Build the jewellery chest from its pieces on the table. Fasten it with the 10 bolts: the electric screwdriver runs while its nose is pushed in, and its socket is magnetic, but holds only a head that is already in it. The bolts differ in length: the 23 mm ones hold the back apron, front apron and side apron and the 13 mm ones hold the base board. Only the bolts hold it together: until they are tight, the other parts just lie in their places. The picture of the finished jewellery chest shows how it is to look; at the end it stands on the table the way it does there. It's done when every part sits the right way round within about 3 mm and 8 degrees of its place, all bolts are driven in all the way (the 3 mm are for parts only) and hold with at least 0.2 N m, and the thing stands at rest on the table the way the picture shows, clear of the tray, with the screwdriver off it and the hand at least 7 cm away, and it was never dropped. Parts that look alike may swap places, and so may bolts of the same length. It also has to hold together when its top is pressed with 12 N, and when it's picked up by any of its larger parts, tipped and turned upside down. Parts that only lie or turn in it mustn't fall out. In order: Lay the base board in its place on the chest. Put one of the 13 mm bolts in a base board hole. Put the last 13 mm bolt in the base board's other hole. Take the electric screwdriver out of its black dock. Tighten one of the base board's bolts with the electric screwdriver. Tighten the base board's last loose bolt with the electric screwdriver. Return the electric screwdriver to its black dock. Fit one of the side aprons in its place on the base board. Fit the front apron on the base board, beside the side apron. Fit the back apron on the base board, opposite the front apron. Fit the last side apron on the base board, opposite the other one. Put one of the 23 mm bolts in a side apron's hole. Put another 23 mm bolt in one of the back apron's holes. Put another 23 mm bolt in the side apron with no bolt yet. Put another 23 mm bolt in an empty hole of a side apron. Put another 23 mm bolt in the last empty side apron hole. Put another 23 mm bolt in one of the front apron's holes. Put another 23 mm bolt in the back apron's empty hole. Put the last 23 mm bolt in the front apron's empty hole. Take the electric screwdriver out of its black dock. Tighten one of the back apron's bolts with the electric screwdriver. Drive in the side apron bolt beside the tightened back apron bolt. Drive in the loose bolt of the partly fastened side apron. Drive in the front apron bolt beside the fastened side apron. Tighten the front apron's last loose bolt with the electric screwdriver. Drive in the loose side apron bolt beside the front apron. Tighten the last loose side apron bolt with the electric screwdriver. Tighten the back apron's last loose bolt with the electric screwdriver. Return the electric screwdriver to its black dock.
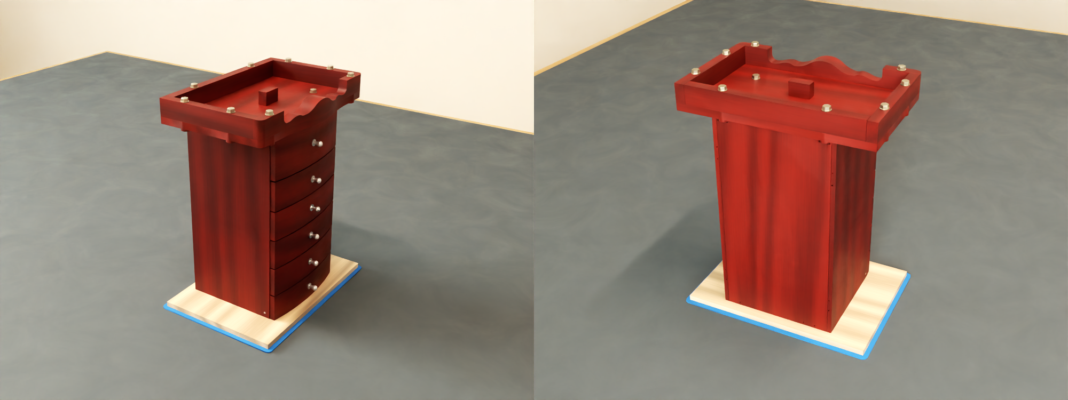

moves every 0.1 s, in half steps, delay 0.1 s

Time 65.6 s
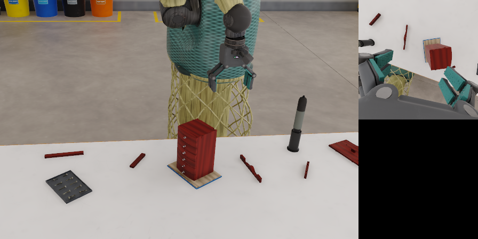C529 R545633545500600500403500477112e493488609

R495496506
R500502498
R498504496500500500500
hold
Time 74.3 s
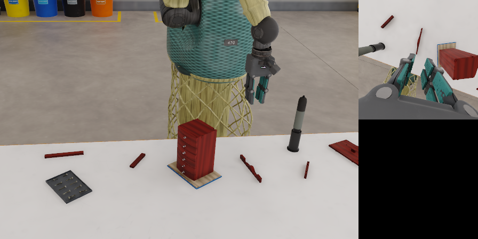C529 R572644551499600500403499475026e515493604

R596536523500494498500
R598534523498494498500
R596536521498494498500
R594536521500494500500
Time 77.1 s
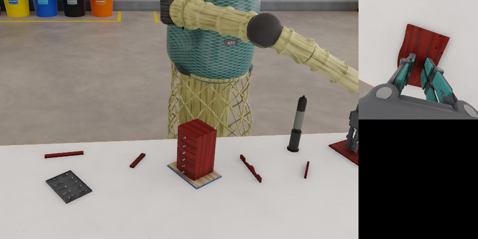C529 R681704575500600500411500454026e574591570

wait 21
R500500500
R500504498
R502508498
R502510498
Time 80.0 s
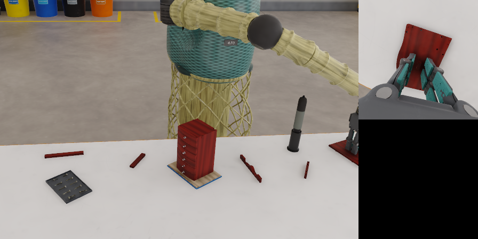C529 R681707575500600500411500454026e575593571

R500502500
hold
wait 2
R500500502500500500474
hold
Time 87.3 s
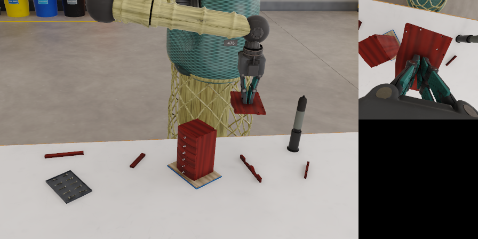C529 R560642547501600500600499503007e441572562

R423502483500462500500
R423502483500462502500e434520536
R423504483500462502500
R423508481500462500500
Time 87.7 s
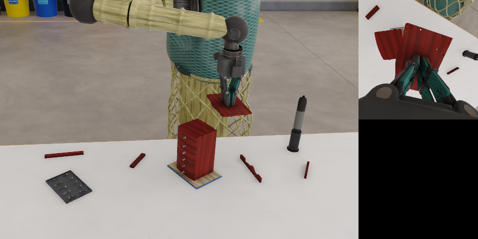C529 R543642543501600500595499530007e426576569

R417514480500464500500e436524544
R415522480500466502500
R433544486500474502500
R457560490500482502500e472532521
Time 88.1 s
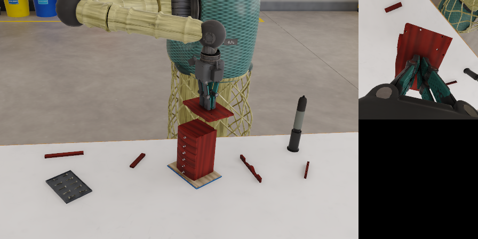C529 R525645539501600500584499555007e412580579

R482560496500490500500
R496550500500496500500
R502536502
R502524500
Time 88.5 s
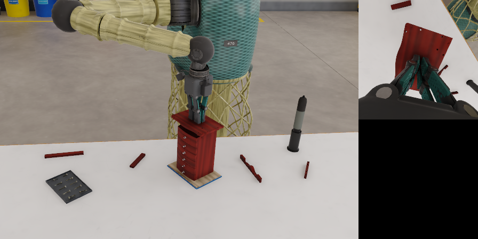C529 R519657538500600501578499562007e408586581

R502510500
R500502502
hold
hold
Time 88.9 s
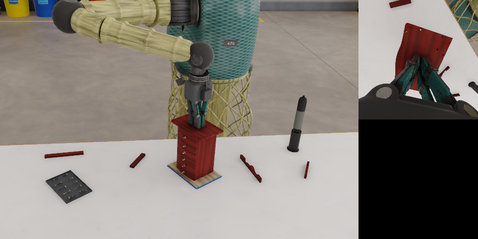C529 R519661538500600501578499562007e409587581

R502500500
hold
hold
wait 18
R502498502500498500500
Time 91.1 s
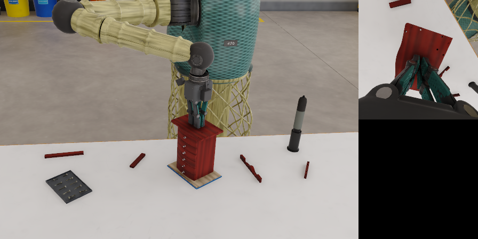C529 R519661538500600501578499562007e409587581

R502500502
R502502500
R502502500
R502502500
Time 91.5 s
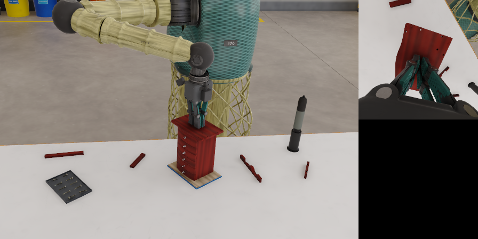C529 R520661538500600501578499563007e409587581

R502504500
hold
R502502502
R502502502
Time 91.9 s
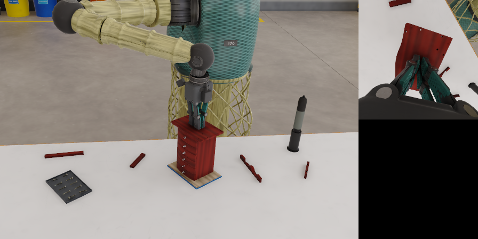C529 R520662538500600501578499563007e409587581

R502504502
hold
hold
hold
hold
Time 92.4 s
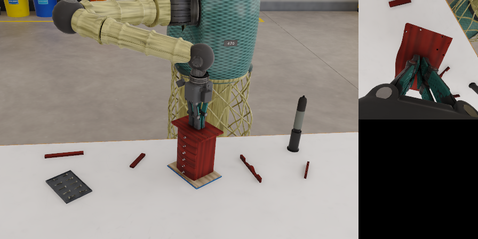C529 R520662538500600500578500563007e409587581

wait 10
R502502502500498500517
hold
R500498500500500500500
Re498506500
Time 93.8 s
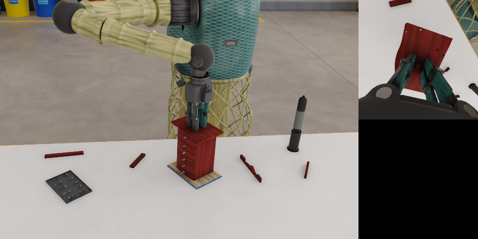C529 R520663538500600500577500563024e409587581

hold
hold
hold
hold
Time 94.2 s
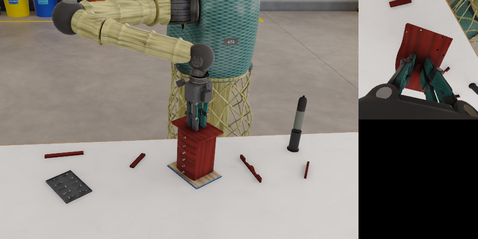C529 R520662538500600500578500563024e409588581

hold
hold
R502500500
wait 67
R500494500
R498480498
R492468495500508500500
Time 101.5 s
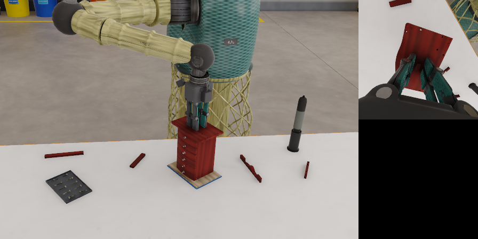C529 R520662538500600500578500563024e409588581

R485464491500520500500
R479468486500528500500
R477474486500532500500e489498513
R477476484500536500500
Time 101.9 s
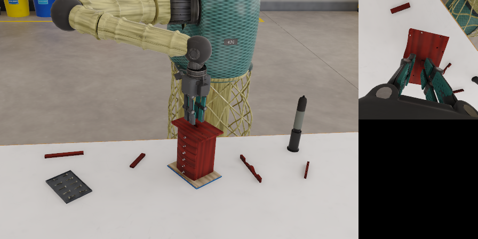C529 R517655536500600500585500553024e407585583

R477478486500536500500
R479478486500536502500
R479480486500536502500
R477478484500536500500
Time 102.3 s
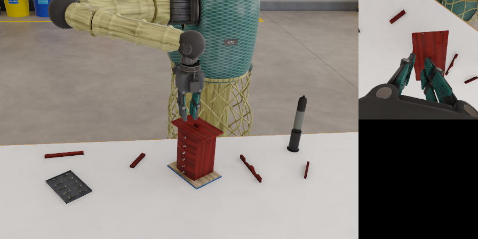C529 R512650532500600500596500528024e404584586

R475480486500536500500e489502513
R475480486500536500500
R477480486500536500500
R477478484500536500500
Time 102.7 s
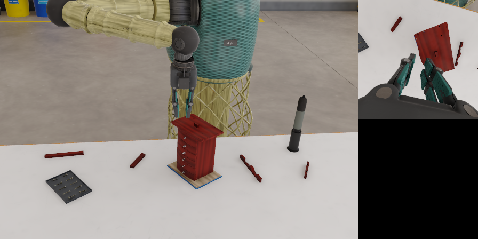C529 R506646529500600500600500501024e402584589

R477480486500536502500
R477482486500536502500
R477482486500534500500e491502509
R477480484500534500500
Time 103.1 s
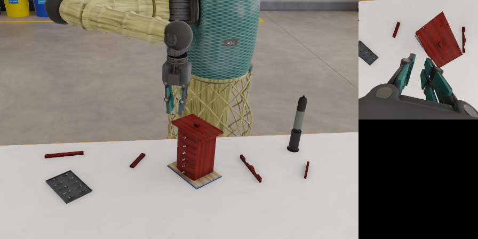C529 R501642526500600500597500474024e400582591

R475482484500536500500
R477482486500536502500
R477480486500536502500
R477480484500536500500
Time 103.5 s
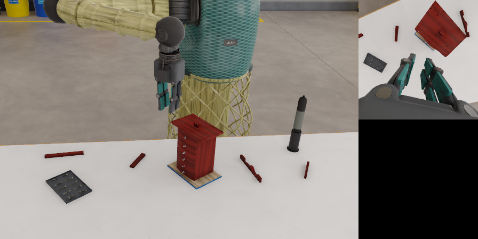C529 R496638522500600500586500450024e398581593

R475480484500536500500e493502507
R470478481500530500500
R466474479500520500500
R472476481500510502500
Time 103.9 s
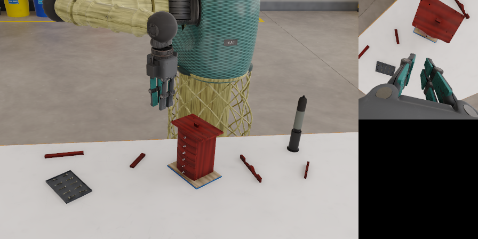C529 R490634518500600500571500429024e397581595

R487486489
R498498498
R502500500498500500500
hold
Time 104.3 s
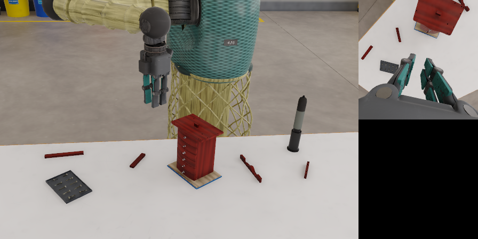C529 R486630516500600501567500426024e396580596

R500498502500500500500
R502500502
hold
hold
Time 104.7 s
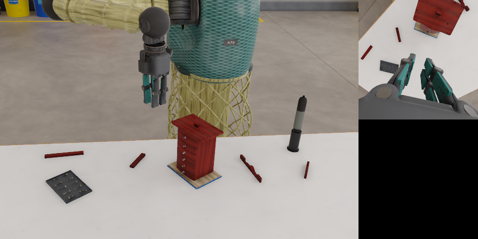C529 R486630516500600500567500426024e396580596

hold
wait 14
R496498502 B500500493
R477498508500504500500 B500500479
R444498523500510500500 B500500461
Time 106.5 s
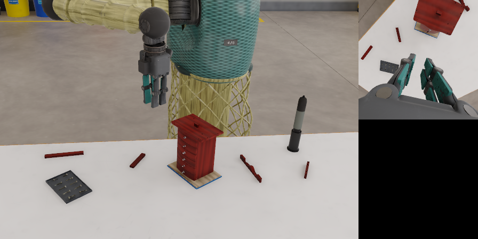C529 R484631516500600500567500426024e395580597

R419498537500512500500 B500500448
R419498539498512498500 B500500441
R448498531500510500500 B500500442
B500500449
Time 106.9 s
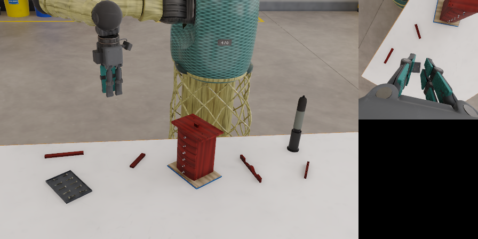C529 R444631535501600500549499413024e375584632

R523496490500496502500e504502483 B500500463
R556498466500492502500 B501500480
R579500449500488502500
R582500446500488502500
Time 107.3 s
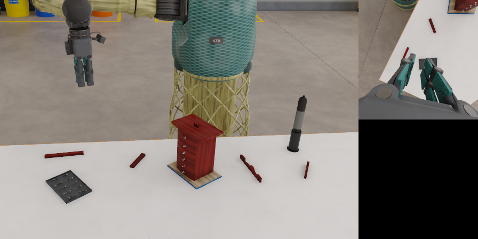C529 R426630547501600499539499408024e369583649

R565496465500490502500
R540494485
R515498493
R499504496
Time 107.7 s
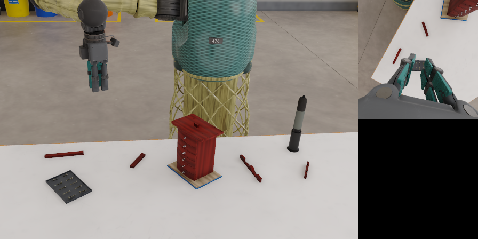C529 R439630539499600500545500411024e374579637

R487506498
hold
R489504504
R504498499
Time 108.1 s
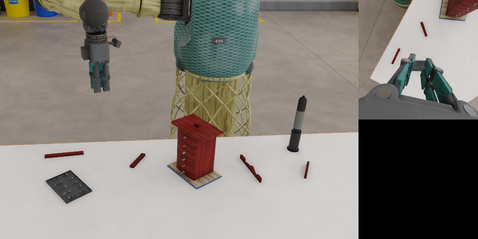C529 R439631538500600500545500411024e373580638

R512496498
hold
hold
hold
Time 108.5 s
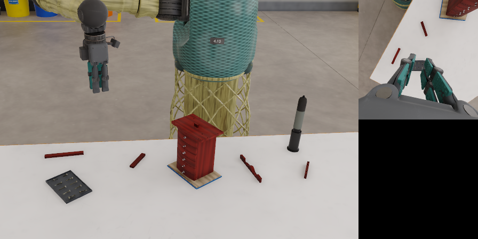C529 R439631538500600500545500411024e374580638

hold
hold
hold
hold
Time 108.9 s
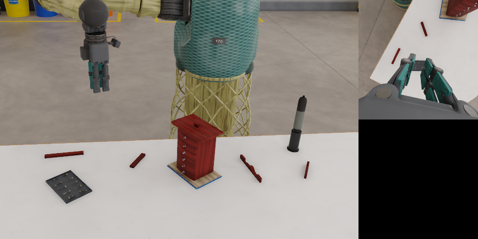C529 R439631538500600500545500411024e373580638

hold
hold
hold
hold
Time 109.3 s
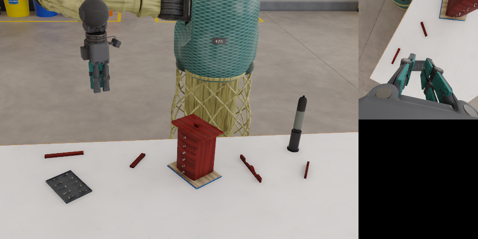C529 R440630538500600500545500411024e373580638

hold
hold
hold
hold
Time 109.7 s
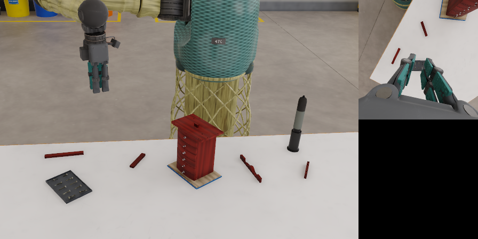C529 R439631538500600500545500411024e373580638

hold
hold
hold
hold
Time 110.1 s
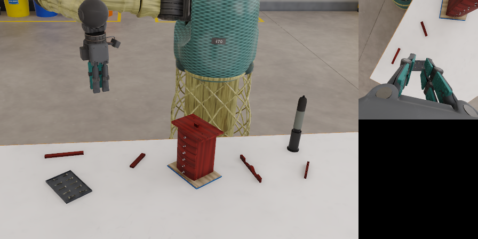C529 R439631538500600500545500411024e373580638

hold
hold
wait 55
R498506500
R494520499
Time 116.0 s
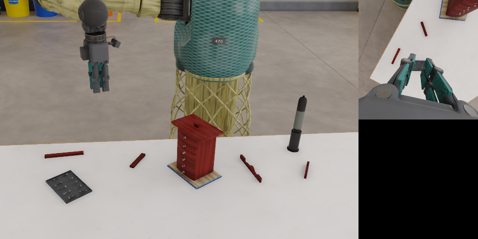C529 R439631538500600500545500411024e373580638

R487536496500500500489
R480550491500498500500
R474564490502496498500
R470576489501494496500e495530505
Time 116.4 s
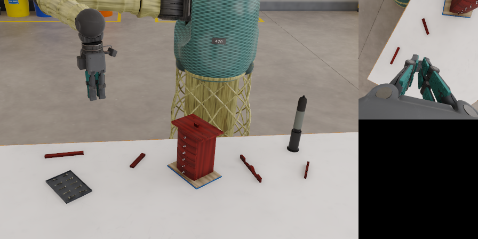C529 R436640537500600500546500411014e373582639

R466586490501492496500
R463592488501492496500
R463594488501492496500
R465592488501492496500e499530494
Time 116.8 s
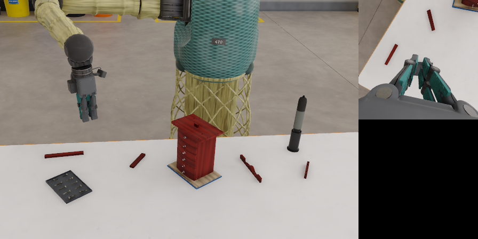C529 R428659534504600502551500414013e372588639

R463592488501490496500
R463594488501490496500
R463594488502492498500e506532487
R465592488502492498500
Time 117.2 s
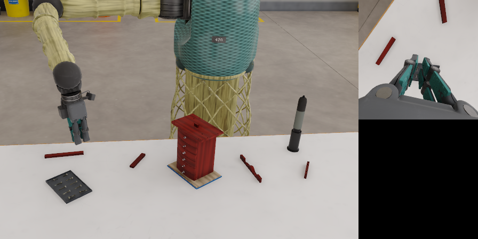C529 R420679531507600505557500418013e372594638

R467586487501492496500
R472578489501494496500
R479568494502496498500e507526483
R485552494
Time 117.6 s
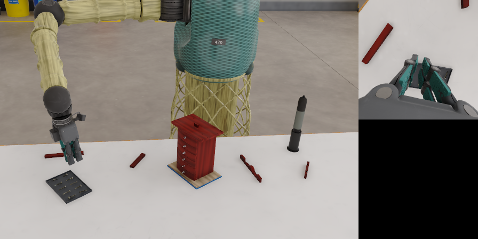C529 R413698529510599508561500421013e374599633

R491538497
R498526498
R502518500
hold
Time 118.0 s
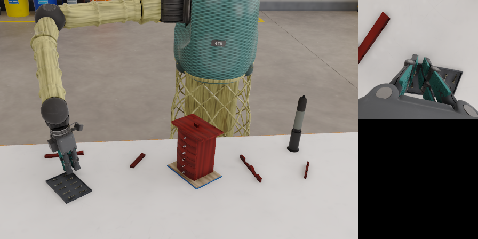C529 R411706528510599508561500421013e375603631

hold
hold
hold
hold
R502498502500498500500
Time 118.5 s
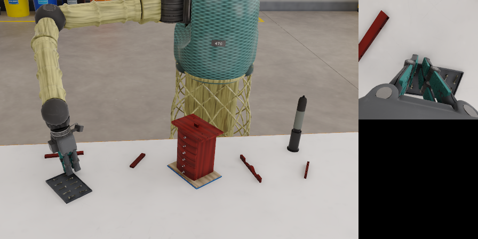C529 R411706528510599508561500421013e375603631

hold
R500500500
hold
hold
